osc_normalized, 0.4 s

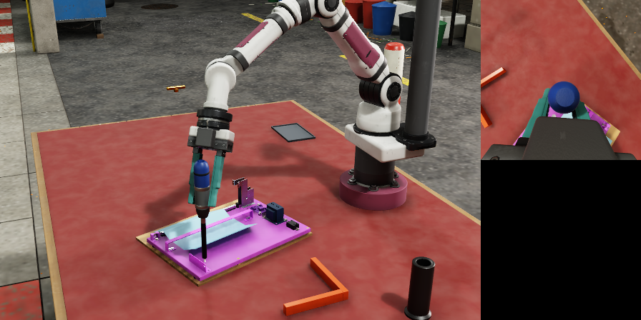R 510 198 935, 30 36 -88, 78 -62 1, 30. Camera 795 1218 1456, -31 -87 -38, -94 34 -2

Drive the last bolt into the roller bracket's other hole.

[0.011, 0.013, -0.048, 0.000, 0.000, 0.000, 1.00]
